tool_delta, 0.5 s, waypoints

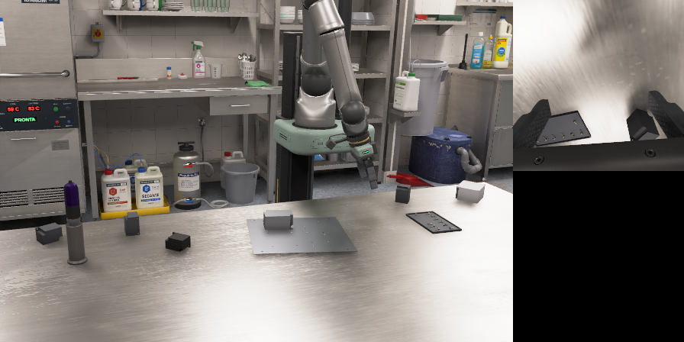R 357 491 1567, 29 96 2, -8 1 100, 108. Base. Camera 595, 0 29 96, 100 -2 0

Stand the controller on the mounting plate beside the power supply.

R327547546489516456500
